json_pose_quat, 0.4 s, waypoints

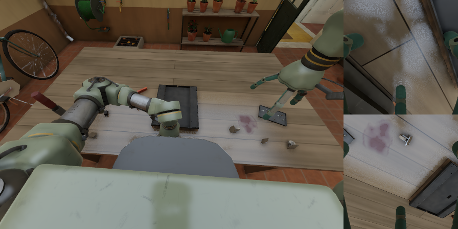R 389 -345 1022, 0 0 -100, 0 100 0, 142, tips 0 -82 147, 71 41 147, -71 41 147. L 306 27 798, 1 0 -100, 100 -1 1, 113, tips 0 68 146, 55 -32 147, -54 -31 147. Base. Camera 96 3 1354, 53 4 -85, 7 -100 0
{"right": {"position": [0.389, -0.345, 1.022], "rotation": [0.001, 0.000, -1.000, -0.001], "gripper": 0.142, "thumb": [0.000, -0.082, 0.147], "index": [0.071, 0.041, 0.147], "middle": [-0.071, 0.041, 0.147]}, "left": {"position": [0.306, 0.027, 0.798], "rotation": [0.002, 0.710, 0.704, 0.002], "gripper": 0.113, "thumb": [0.000, 0.068, 0.146], "index": [0.055, -0.032, 0.147], "middle": [-0.054, -0.031, 0.147]}, "base": [0.000, 0.000, 0.000]}

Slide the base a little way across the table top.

{"right": {"rotation": [0.001, 0.000, -1.000, 0.000]}, "left": {"position": [0.311, 0.027, 0.841], "rotation": [-0.002, 0.710, 0.704, 0.001], "gripper": 0.099, "thumb": [0.000, 0.049, 0.146], "middle": [-0.055, -0.032, 0.147]}}
